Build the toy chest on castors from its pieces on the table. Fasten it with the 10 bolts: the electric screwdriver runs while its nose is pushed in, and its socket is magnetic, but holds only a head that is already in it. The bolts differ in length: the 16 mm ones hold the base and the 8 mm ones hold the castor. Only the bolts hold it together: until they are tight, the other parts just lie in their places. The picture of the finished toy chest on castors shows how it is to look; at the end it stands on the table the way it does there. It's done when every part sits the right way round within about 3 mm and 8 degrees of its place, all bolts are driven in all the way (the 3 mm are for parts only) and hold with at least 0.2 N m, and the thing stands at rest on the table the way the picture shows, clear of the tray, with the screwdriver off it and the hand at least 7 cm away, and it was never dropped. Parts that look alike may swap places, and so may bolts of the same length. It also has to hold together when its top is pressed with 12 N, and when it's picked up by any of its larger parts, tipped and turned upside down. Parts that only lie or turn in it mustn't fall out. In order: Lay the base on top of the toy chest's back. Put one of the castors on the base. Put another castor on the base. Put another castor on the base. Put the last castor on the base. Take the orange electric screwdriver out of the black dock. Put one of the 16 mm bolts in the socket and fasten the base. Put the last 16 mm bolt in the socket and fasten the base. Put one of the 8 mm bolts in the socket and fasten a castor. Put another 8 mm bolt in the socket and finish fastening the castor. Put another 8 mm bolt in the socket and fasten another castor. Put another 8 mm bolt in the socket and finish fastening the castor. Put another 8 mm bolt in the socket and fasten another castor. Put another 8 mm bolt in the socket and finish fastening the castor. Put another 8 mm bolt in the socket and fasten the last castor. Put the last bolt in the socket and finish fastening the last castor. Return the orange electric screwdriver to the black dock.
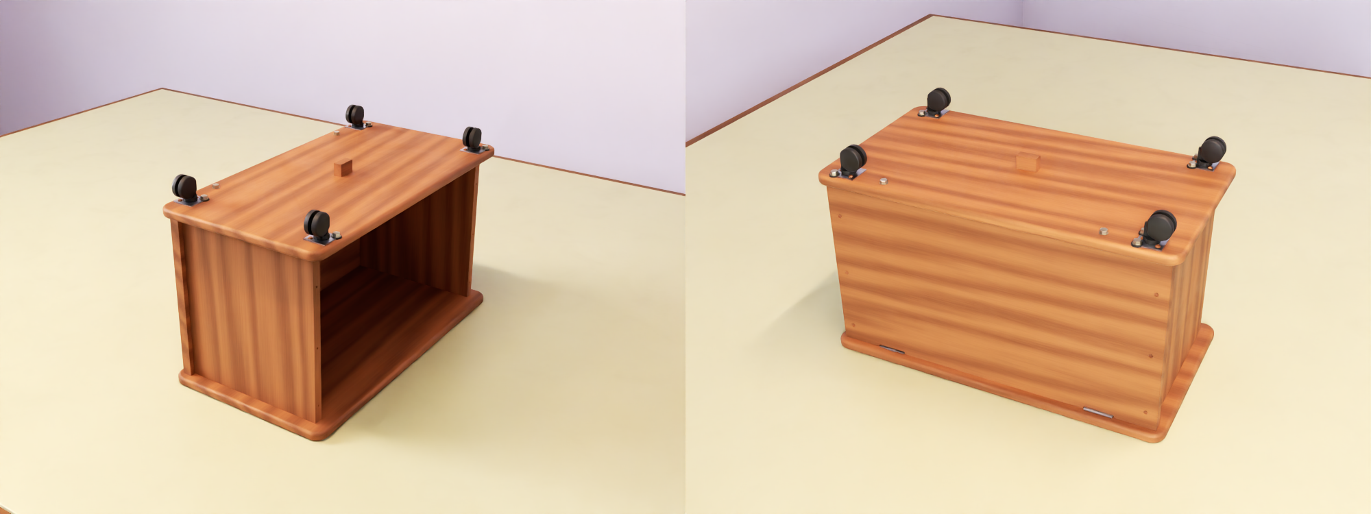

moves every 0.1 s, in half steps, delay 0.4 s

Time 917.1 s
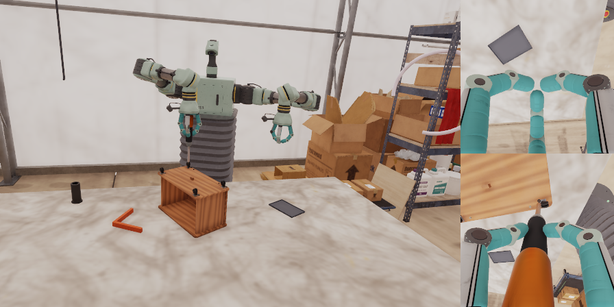C518 R460592587502600496501504600022t500479644i516508644m484510644e401529630 L567603609499600500436500577010t500513632i511494633m489493633e610558663

hold
hold
L499496503
hold
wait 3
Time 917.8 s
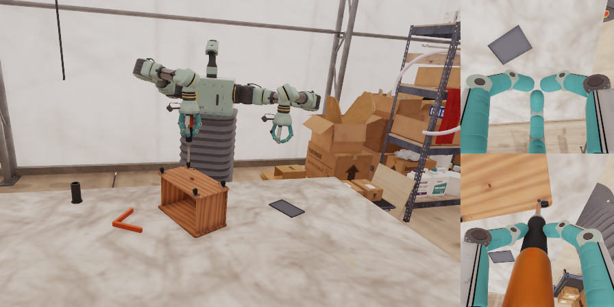C518 R460592587502600496501504600022t500479644i516508644m484510644e401529630 L567603609499600500436500577010t500513632i511494633m489493633e610558663

R497498503m532481473
R497502503
R500510504
R500516504
R500520504
R499520503
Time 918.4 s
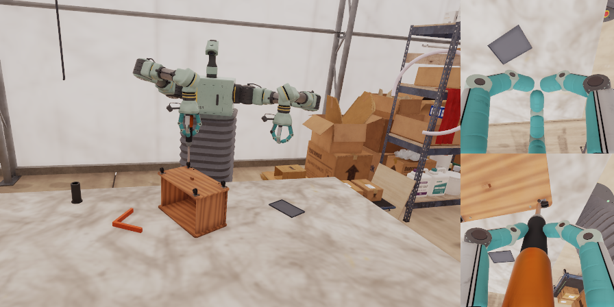C518 R460592587502600496501504600022t500479644i516508644m484510644e401529630 L567603609499600500436500577010t500513632i511494633m489493633e610558663

R499516503
R499510503
R499506503
R497502503
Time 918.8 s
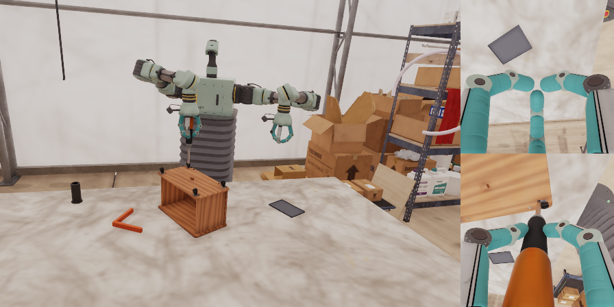C518 R460595587502600496501504600022t500479644i516508644m484510644e401530630 L567603609499600500436500577010t500513632i511494633m489493633e610558663

R497502503
R497500503
R497500503
R499500503
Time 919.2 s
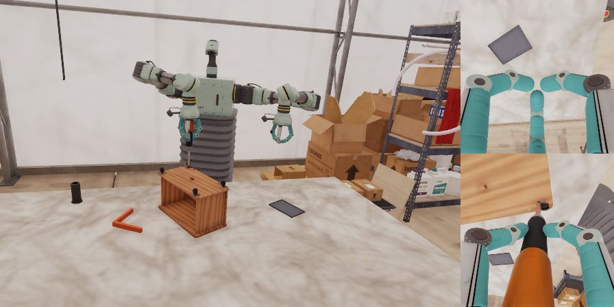C518 R460597587502600496502504600022t500479644i516508644m484510644e400532629 L567603609499600500436500577010t500513632i511494633m489493633e610558663

hold
hold
hold
hold
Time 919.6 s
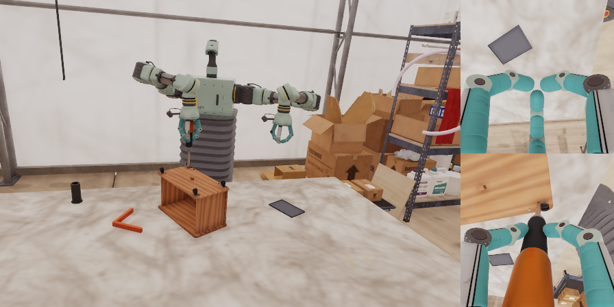C518 R460598587502600496501504600022t500479644i516508644m484510644e400532629 L567603609499600500436500577010t500513632i511494633m489493633e610558663

hold
R497496503
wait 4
R497500503
R497504503
R498510505
R498512505t500524486i470484477m529482477
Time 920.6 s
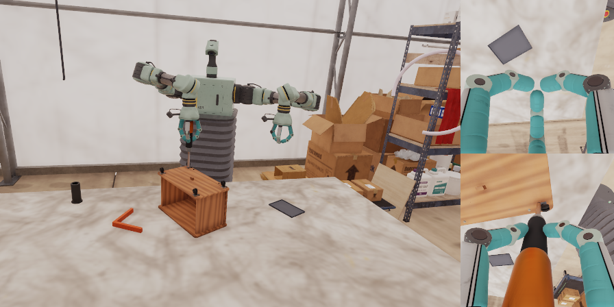C518 R460599587502600496501504600022t500479644i516508644m484510644e400533629 L567603609499600500436500577010t500513632i511494633m489493633e610558663

R497518503503500501500t500519490i476487483m524485483
R497524503t500512495i484492491m516490491
R497528503t500504499i495497498m505497498
R495530504t500499500i501500500m500501500
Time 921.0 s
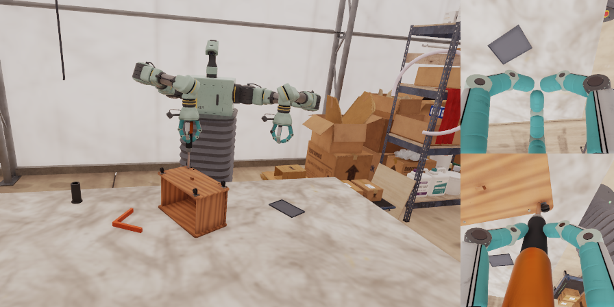C518 R460599587502600495501504600022t500479644i516508644m484510644e400533629 L567603609499600500436500577010t500513632i511494633m489493633e610558663

R495534504503500501500t500498500i501501500m499501500
R495538504t500497500i502502500m498501500
R494540502t500496500i504503500m496502500
R494542502t500495501i507505501m494503501
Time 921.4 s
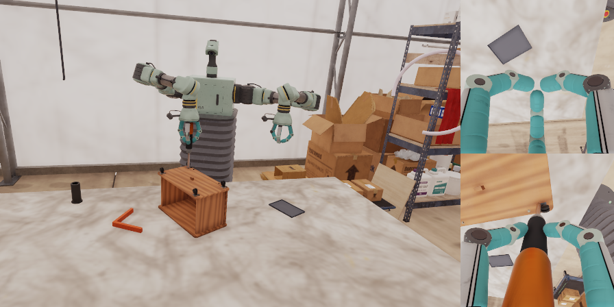C518 R460600587502600496501504600024t500478645i517508644m483510644e400534629 L567603610499600500436500577010t500513632i511494633m489493633e610558663

R494544502t500497501i506504501
R494546502t500501502i502502502m497500502
Rt500506499i491496498m508495498
R494546502t500517493i476487489m523486489
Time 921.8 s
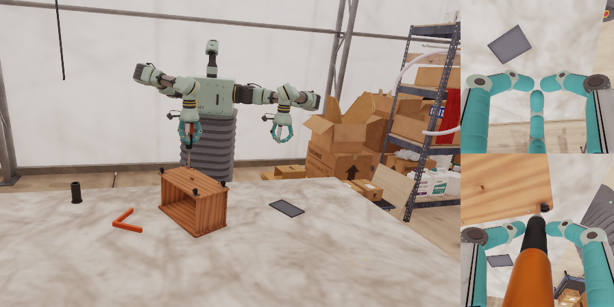C518 R460601587502600495502505600031t500474645i520510644m481512644e400534628 L567602610499600500436500577010t500513632i511494633m489493633e610558663

Rt500528485i465480476m535480476
Rt500527484i468482475m533481474
Rt500528484i467481474m533480473
R494546502503500501500t500527484
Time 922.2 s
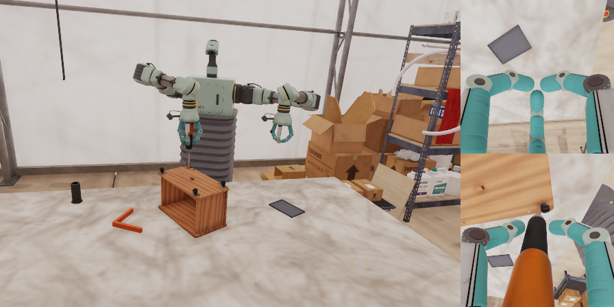C518 R460601587502600495502505600030t500476645i520511645m480511645e401535628 L567603610499600500436500577010t500513632i511494633m489493633e610558662

hold
hold
hold
hold
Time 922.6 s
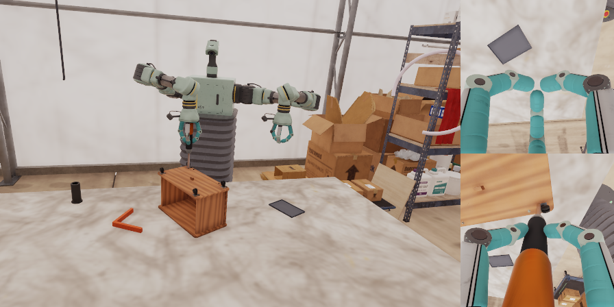C518 R460601587502600496502504600022t500479644i515509643m484510644e401535628 L567603610499600500436500577010t500513632i511494633m489493633e610558662

hold
hold
hold
hold
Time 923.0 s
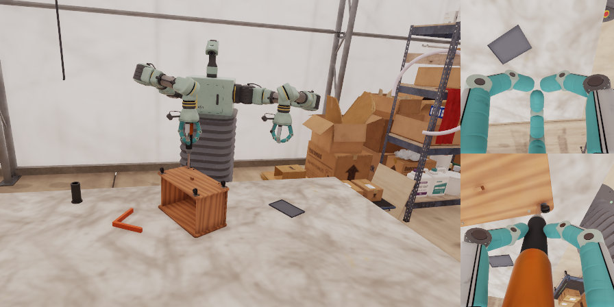C518 R460601587502600495502505600022t500479644i515509644m484510644e401535628 L567602610499600500436500577010t500513632i511494633m489493633e610558662

hold
R494546502
hold
hold
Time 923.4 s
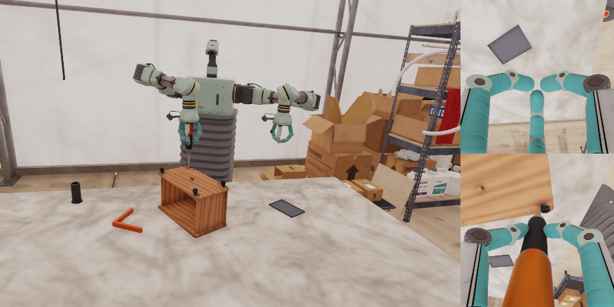C518 R460601587502600496502504600022t500479644i515509644m484510644e401535628 L567602610499600500436500577010t500513632i511494633m489493633e610558662

hold
hold
hold
R494546502m533480473
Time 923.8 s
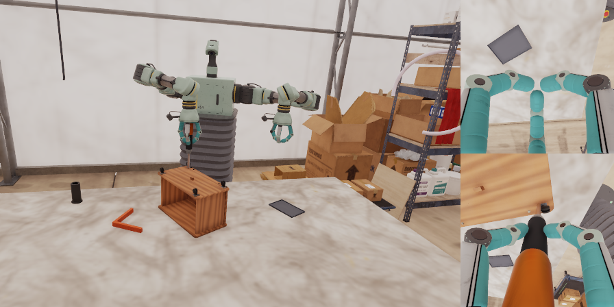C518 R460601587502600496502504600022t500479644i515509644m484510644e401535628 L567602610499600500436500577010t500513632i511494633m489493633e610558662

Ri467482473
R493546503
hold
hold
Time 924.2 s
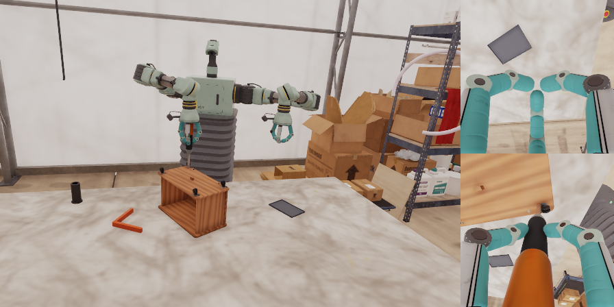C518 R461601587503600496501504600022t500479644i516508644m485511644e401535628 L567602610499600500436500577010t500513632i511494633m489493633e610558662

hold
hold
hold
hold
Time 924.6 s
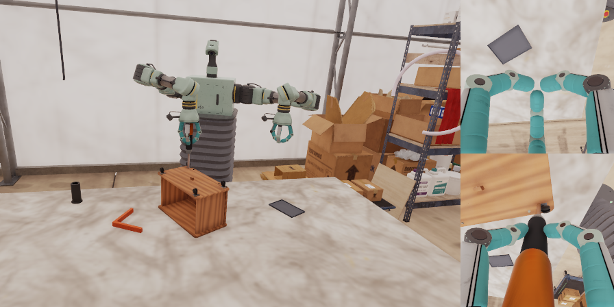C518 R460601587503600496502504600022t500479644i516509644m485510644e401535628 L567602610499600500436500577010t500513632i511494633m489493633e610558662

hold
hold
hold
hold
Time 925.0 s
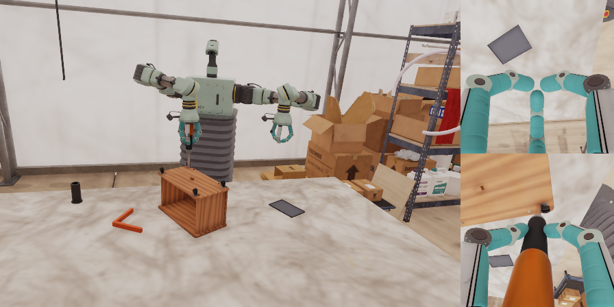C518 R460601587503600496502504600022t500479644i516509644m485510644e401535628 L567602610499600500436500577010t500513632i511494633m489493633e610558662

hold
hold
hold
R495542504
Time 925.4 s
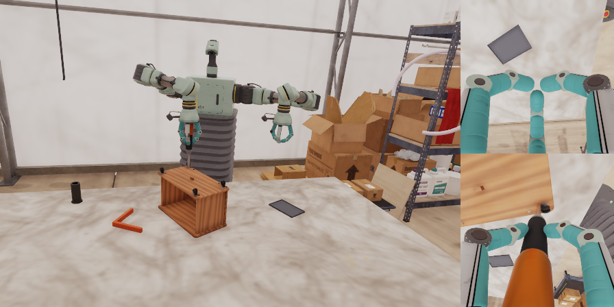C518 R460601587503600496502504600022t500479644i516509644m485510644e401535628 L567602610499600500436500577010t500513632i511494633m489493633e610558662

R495536504
R496528506500500500500
R495518509497500499500
R497510508
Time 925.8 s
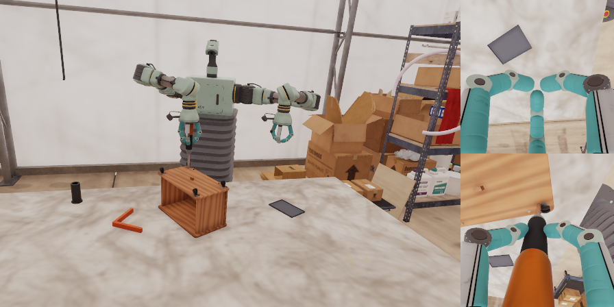C518 R460601587503600496502504600022t500479644i516509644m485510644e401535628 L567602610499600500436500577010t500513632i511494633m489493633e610558662

R497500508
R498490505
R500478504
R499474503
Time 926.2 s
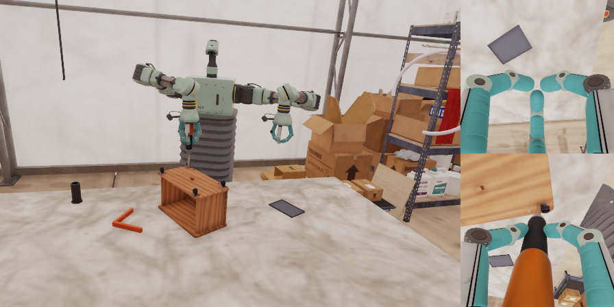C518 R460601587503600495502505600022t500479644i516509644m484510644e400535628 L567603609499600500436500577010t500513632i511494633m489493633e610558662

hold
R499480503
R498486505
hold
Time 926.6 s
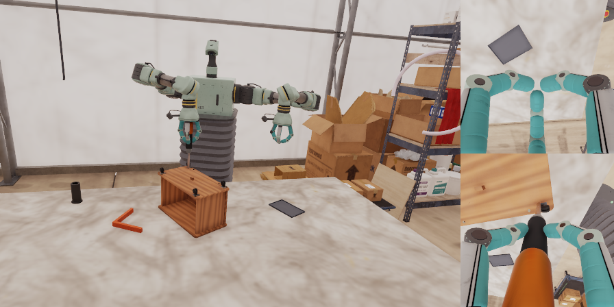C518 R460600588503600495502505600022t500479644i516508644m484510644e399534629 L567603609499600500436500577010t500513632i511494633m489493633e610558663

hold
hold
hold
hold
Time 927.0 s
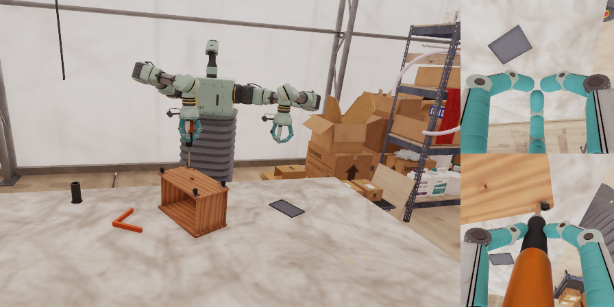C518 R460598588503600495502505600022t500479644i515508644m484510644e399532629 L567603609499600500436500577010t500513632i511494633m489493633e610558663

hold
hold
hold
hold
hold
hold
hold
hold
hold
hold
hold
hold
Rm533481472
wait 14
Ri468481473
hold
hold
hold
hold
hold
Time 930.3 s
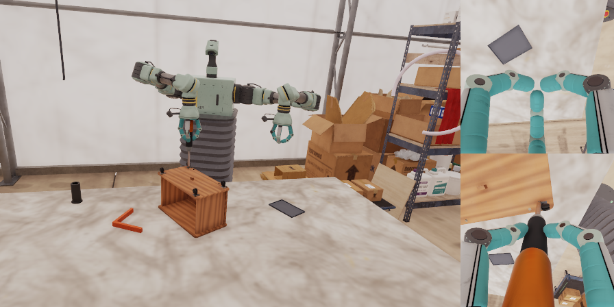C518 R460598587503600495502505600022t500479644i516508644m484510644e399532629 L567603609499600500436500577010t500513632i511494633m489493633e610558663

hold
hold
hold
hold
hold
hold
hold
hold
Rm533480472
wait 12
R498488505i467482474 L495498498498494501500
R498480505 L490500491499486503500
R490468508 L481504480496470506500
R479456513i468482473 L473508466495454509500
R457450522 L462510451493434514500
R432448535 L452512438492418518500
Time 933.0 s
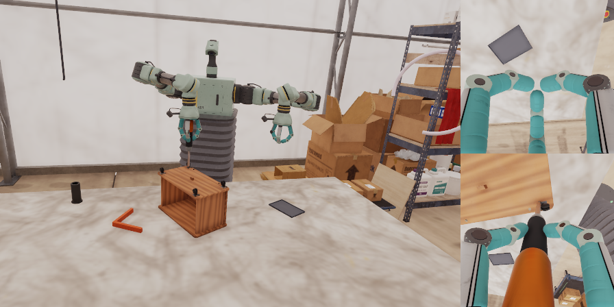C518 R460598588503600495502505600022t500479644i515508644m484510644e399532629 L567603609499600500436500577010t500513632i511494633m489493633e610558663

R406452546503500501500 L447514429492408523500
R384458555 L442516424493404525500
R371462558 L442516423496402528500
R362464560503500501500 L442516423499402529500
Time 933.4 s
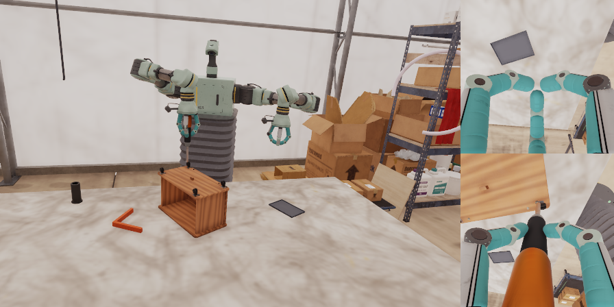C518 R457592589503600494502506600022t500479644i515508644m484510644e397529631 L563604603495600496419498559010t500513632i511494633m489493633e609560660

R362464560503500501500 L442516423502402532500
R363464562 L442518423503402533500
R364464563503500503500 L444518424506402536500
R367464564 L445520425507404538500
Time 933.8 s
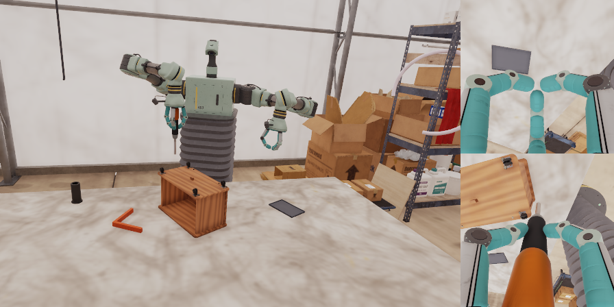C518 R440586596503600495502505600022t500479644i515508644m484510644e383525638 L554607591486598489402487514010t500513632i511494633m489493633e605565653

R367466564503500503500 L445518425510406539500
R365466565 L444518424512406540500
R364466563504500500500 L444518424515408541500e435562458
R361464562 L443518422519408544500
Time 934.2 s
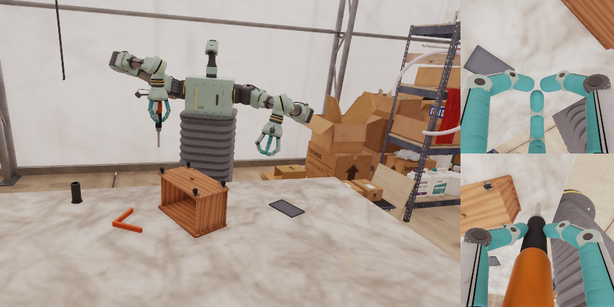C518 R420582605502600496502504600022t500479644i515508644m484510644e366523651 L546610579476595481411471465010t500513632i511494633m489493633e599572647

R361462562505500502500 L444518424521410545500
R362462564i468481473 L446520423522412547500
R371466560 L446518423525412548500
R385470557m534481472 L446518423525414550500
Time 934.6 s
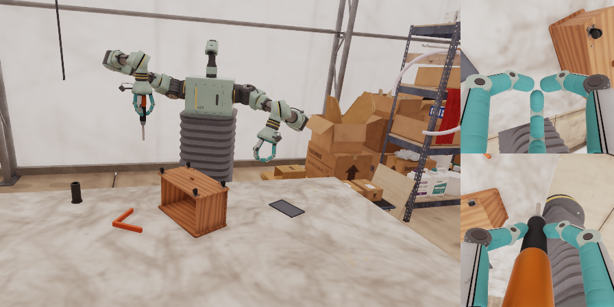C518 R399577614502600498502502600022t500479644i515508644m484510644e353523666 L537613566468591474446459427010t500513632i511494633m489493633e591580641

R408476545 L446516423529416553500
R430482534 L446516423529418555500
R456486520 L447518425532420556500
R477490512 L445518425535422557500
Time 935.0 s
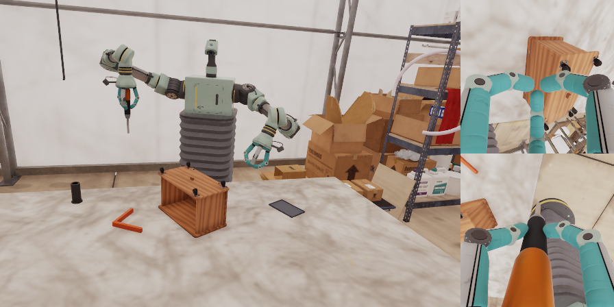C518 R379572622501600499502501600022t500479644i515508644m484510644e343524681 L529616554459585467495462408010t500513632i511494633m489493633e581589635

L447518425537424558500
R500494504501500502500 L445518425538426560500
L448516428537432556500
L453516435535438553500
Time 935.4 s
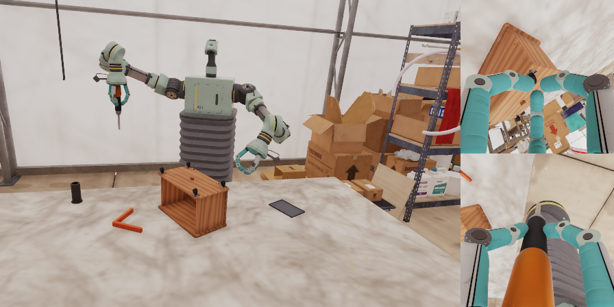C518 R368570627501600500502500600022t500479644i515508644m484510644e339526690 L520618542451578461542482411010t500513632i511494633m489493633e569595630

R503494503 L463512448529452544500
L472510464523464534500
L483504479514478522500
hold
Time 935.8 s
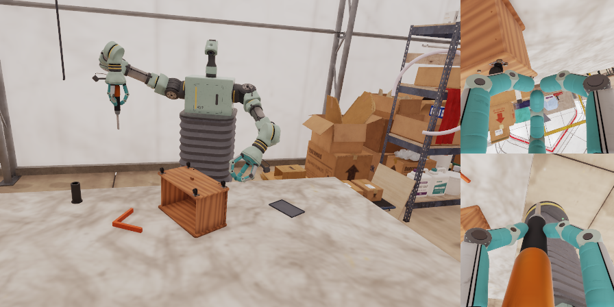C518 R367570628501600500502500600022t500479644i515508644m484510644e339526691 L512621530444570456573516433010t500513632i511494633m489493633e555596625

hold
hold
L502498504500498500500
hold
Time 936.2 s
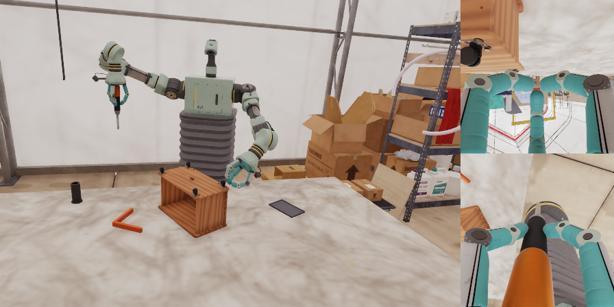C518 R367570628500600500502500600022t500479644i515508644m484510644e339526691 L508623523440565453579537451010t500513632i511494633m489493633e546594622

hold
hold
hold
hold
hold
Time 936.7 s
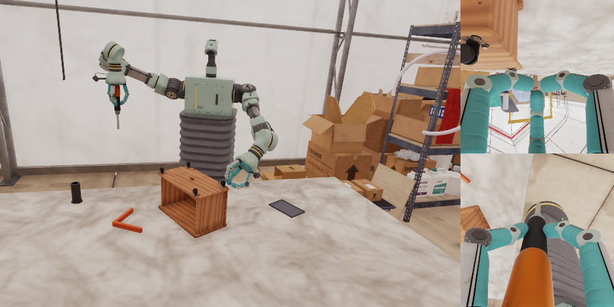C518 R367570628500600500502500600022t500479644i515508644m484510644e339526691 L507623523441565452579538452010t500513632i511494633m489493633e545594621

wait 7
Rm533481471
L502492504
L503484503
L503474503
L503464503e510478492
Re507492495 L503460503
L502460504
L502468504
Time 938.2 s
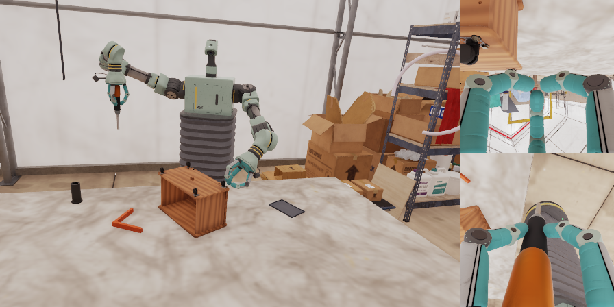C518 R367570628500600500502500600022t500479644i515508644m484510644e339526691 L507622523441565452580538453010t500513632i511494633m489493633e545594621

hold
hold
hold
hold
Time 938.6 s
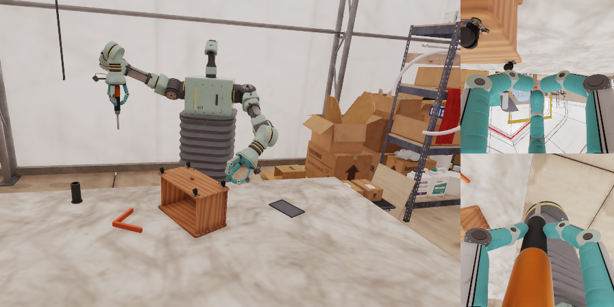C518 R367570628500600500502500600022t500479644i515508644m484510644e339526691 L508618522441565452580538453010t500513632i511494633m489493633e547592621

hold
hold
hold
B502498493
